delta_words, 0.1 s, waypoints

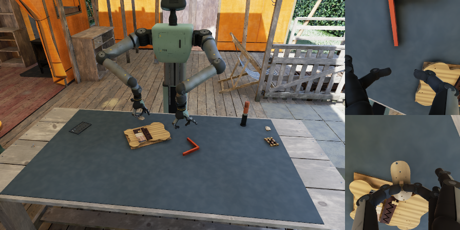R -264 912 1494, 1 100 1, 69 -2 73, 2, tips 0 -12 128, 23 78 145, 0 8 130, -23 78 145. L 67 888 1308, 6 100 3, -92 7 -39, 44, tips 0 32 129, 23 -102 129, 0 -30 131, -23 -102 129. Base. Camera 987, 0 52 86, 100 0 0

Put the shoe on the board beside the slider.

R right 39 up 9 near 39 cw 8 close 2t500507496i500500500m500489492r500500500 L right 0 tipaway 0 open 1t500501500i500500500m500500500r500501500 B500500500
